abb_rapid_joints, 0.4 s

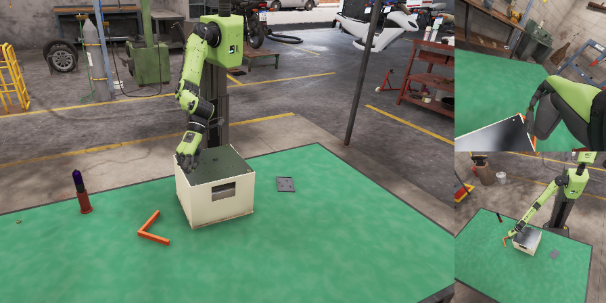R joints 39 39 57 -71 47, 590 -597 252, 6 -8 -100, 41 -91 9, 4, tips 17 32 107, 18 59 108, 7 44 68, -10 41 60. Torso joints 806. Base. Camera 1357 -1085 846, -66 56 -49, 64 76 1
MoveAbsJ [39.4,38.7,57.1,-71.3,47.4], vmax, fine, tool0;
g_MoveTo 4.1;
Set_thumb [17.5,32.4,106.5];
Set_index [18.4,59.5,107.8];
Set_middle [6.7,43.6,68.2];
Set_ring [-10.1,41.3,60.4];
Set_torso [806.1];
Set_base [0.0,0.0,0.0];

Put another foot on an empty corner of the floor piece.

MoveAbsJ [39.8,38.9,57.7,-72.2,47.1], vmax, fine, tool0;
g_MoveTo 1.3;
Set_thumb [18.4,33.4,105.5];
Set_index [19.1,55.9,106.0];
Set_middle [6.6,43.6,68.8];
Set_ring [-10.1,41.5,61.2];
Set_torso [788.6];
